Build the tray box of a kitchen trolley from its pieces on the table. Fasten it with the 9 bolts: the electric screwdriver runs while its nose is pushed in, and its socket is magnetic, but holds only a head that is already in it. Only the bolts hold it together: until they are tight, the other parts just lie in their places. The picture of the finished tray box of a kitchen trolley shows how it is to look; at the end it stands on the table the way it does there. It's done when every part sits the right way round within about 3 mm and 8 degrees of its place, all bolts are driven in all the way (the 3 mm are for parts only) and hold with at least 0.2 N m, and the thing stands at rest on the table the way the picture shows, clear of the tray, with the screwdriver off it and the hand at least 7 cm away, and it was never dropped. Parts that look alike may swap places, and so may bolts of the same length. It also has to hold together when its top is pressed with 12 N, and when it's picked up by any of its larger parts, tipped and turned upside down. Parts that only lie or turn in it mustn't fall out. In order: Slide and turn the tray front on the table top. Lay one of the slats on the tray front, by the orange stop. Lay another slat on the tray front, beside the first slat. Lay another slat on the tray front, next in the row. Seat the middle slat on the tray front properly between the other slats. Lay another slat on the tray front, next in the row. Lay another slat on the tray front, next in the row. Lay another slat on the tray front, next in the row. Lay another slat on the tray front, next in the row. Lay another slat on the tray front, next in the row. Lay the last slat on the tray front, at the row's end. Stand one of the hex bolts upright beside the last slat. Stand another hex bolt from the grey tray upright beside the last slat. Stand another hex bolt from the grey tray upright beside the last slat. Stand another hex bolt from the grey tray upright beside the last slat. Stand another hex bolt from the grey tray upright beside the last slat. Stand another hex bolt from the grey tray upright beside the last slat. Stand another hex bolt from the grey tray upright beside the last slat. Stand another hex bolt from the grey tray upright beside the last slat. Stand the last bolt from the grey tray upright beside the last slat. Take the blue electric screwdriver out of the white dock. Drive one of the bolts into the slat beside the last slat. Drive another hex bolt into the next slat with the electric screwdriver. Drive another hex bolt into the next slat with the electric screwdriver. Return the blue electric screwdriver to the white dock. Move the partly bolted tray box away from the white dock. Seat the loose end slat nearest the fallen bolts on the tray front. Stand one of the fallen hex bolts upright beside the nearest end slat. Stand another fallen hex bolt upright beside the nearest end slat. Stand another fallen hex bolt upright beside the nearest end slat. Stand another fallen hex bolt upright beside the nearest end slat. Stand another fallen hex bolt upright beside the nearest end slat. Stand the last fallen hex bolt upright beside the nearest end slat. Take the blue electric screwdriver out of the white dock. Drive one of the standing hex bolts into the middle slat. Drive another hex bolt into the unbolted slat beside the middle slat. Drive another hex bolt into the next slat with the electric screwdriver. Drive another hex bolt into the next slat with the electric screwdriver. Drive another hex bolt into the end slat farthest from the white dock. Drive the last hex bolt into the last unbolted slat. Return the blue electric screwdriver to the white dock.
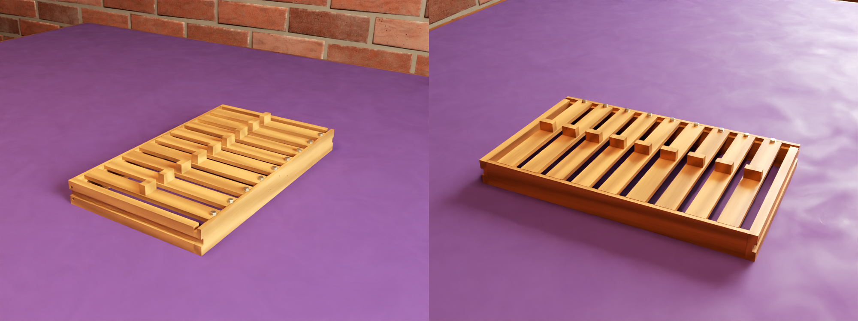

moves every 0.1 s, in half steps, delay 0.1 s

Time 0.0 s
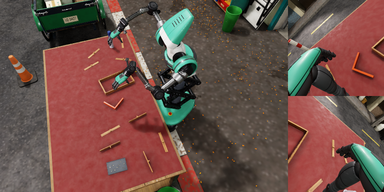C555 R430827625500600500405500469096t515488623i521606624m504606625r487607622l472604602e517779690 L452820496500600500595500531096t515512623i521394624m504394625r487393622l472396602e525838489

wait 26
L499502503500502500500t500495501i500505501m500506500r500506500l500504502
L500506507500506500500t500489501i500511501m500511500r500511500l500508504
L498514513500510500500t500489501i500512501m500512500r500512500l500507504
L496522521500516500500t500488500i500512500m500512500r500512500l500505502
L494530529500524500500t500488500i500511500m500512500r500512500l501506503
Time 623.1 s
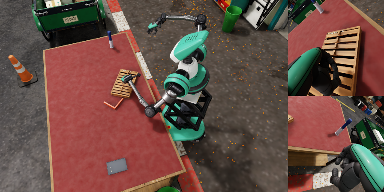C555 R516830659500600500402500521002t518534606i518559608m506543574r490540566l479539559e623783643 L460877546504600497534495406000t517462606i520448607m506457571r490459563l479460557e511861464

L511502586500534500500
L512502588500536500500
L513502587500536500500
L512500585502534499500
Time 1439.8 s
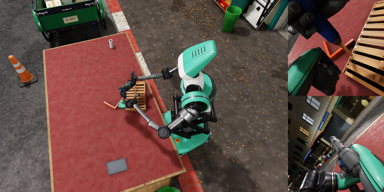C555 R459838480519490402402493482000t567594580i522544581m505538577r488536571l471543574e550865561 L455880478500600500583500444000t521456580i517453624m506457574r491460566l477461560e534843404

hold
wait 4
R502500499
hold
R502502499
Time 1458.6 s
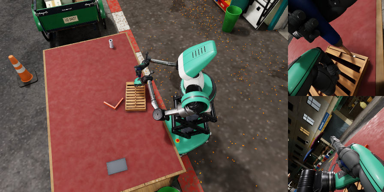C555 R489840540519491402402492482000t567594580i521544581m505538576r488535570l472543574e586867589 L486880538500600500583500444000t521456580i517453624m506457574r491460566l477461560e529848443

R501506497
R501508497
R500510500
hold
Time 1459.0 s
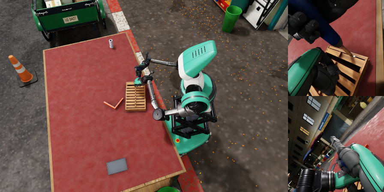C555 R489840539519491402402492482000t567594580i521544581m505537576r488535570l472543574e586867589 L486880538500600500583500444000t521456580i517453624m506457574r491460566l477461560e529848443

hold
hold
R500502500
R498498501
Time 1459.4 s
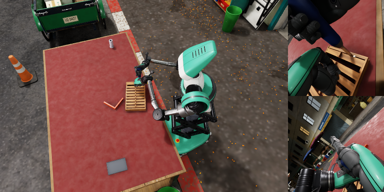C555 R489841539519491402402492482000t567594580i521544581m505537576r488535570l472543574e586867588 L486880538500600500583500444000t521456580i517453624m506457574r491460566l477461560e529848443

R499496503
R499498503
hold
R500498500
hold
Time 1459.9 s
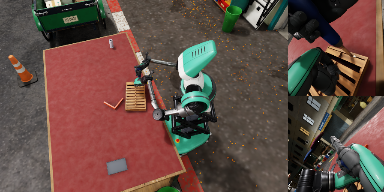C555 R489840540519490402402492482000t567594580i521544581m505537576r488535570l472543574e586867588 L486880538500600500583500444000t521456580i517453624m506457574r491460566l477461560e529848443

hold
hold
hold
R503496501
R501494502
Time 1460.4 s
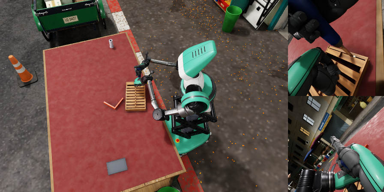C555 R489840540519490402402493482000t567594580i521544581m505537576r488535570l472543574e586867588 L486880538500600500583500444000t521456580i517453624m506457574r491460566l477461560e529848443

R501492502
R500490500
R502486499
R502484499
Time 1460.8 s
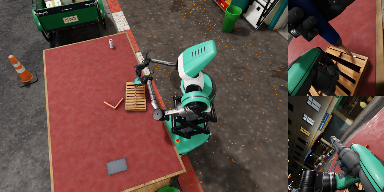C555 R489839540519490402402493482000t567594580i521544581m505537576r488535570l472543574e586867589 L486880538500600500583500444000t521456580i517453624m506457574r491460566l477461560e529848443

R501482502
R501482502
R500482500
R502482499
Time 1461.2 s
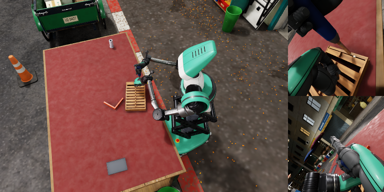C555 R489835540519490402402493482000t567594580i521544581m505537576r488535570l472543574e585866590 L486880538500600500583500444000t521456580i517453624m506457574r491460566l477461560e529848443

R502482499
R500486500
R500492500
hold
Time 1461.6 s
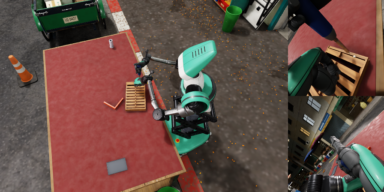C555 R489832540519490402402493482000t567594580i521544581m505537576r488535570l472543574e585865591 L486880538500600500583500444000t521456580i517453624m506457574r491460566l477461560e529848443

R502498499
hold
hold
hold
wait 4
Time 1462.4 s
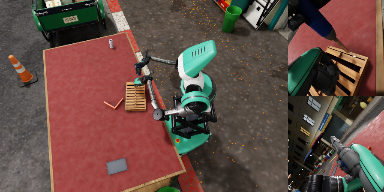C555 R489832540519490402402493482000t567594580i521544581m505537576r488535570l472543574e585865591 L486880538500600500583500444000t521456580i517453624m506457574r491460566l477461560e529848443

hold
hold
hold
hold
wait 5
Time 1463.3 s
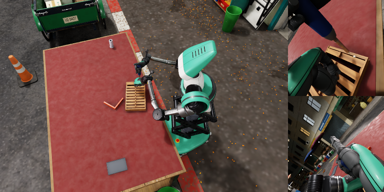C555 R489832540519490402402493482000t567594580i521544581m505537576r488535570l472543574e585865591 L486880538500600500583500444000t521456580i517453624m506457574r491460566l477461560e529848443

hold
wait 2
R500498496 L500498496
R495498487 L496498489
R487496470e486498499 L488500475
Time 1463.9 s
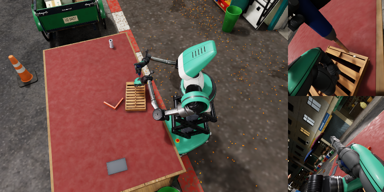C555 R489832540519490402402493482000t567594580i521544581m505537576r488535570l472543574e585865591 L486880538500600500583500444000t521456580i517453624m506457574r491460566l477461560e529848443

R477496449 L479500456
R468496428 L474500439
R462498414 L468498421
R459498406 L462498411
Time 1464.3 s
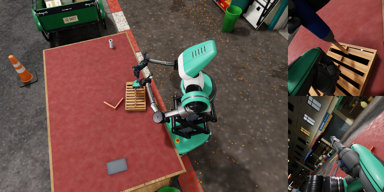C555 R484832530519490402402492481000t567594580i521544581m505537576r488535570l472543574e579866588 L482880529500600500583500444000t521456580i517453624m506457574r491460566l477461560e529849436

R458496404 L459500408
R457496402 L459500408
R457498402 L460500410500502500500e509486432
R457498402 L459500408
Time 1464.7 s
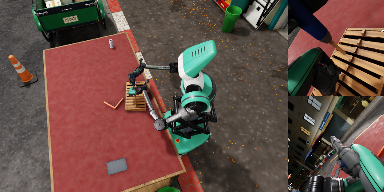C555 R475832509520490402402492481000t567594580i521544581m505537576r488535570l472543574e567867580 L473880510500600500583500444000t521456580i517453624m506457574r491460566l477461560e531848421

R457498402 L460498407
R458498404 L461498409
R460500407e450486450 L460500410
R464502414 L460500415
